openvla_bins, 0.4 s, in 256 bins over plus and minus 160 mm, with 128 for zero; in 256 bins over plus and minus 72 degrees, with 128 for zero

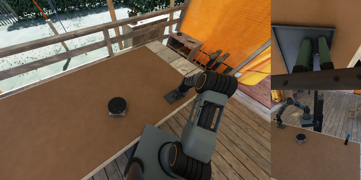R 389 50 833, 1 55 83, 74 56 -38, 14. Base. Head 25 56. Camera 736, 0 -56 -83

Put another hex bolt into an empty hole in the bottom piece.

128 129 129 129 128 128 0 128 128 128 128 128
